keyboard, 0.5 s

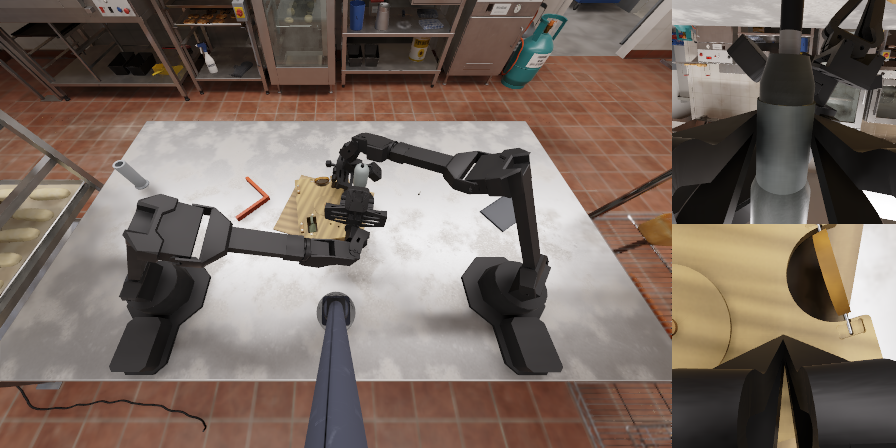R -5 603 500, -35 94 3, 10 0 100, 0. L 62 478 384, 17 12 98, -99 0 17, 29. Head 0 60. Camera 1412, 0 87 50, 100 0 0

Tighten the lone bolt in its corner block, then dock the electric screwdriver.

L> r4 x10
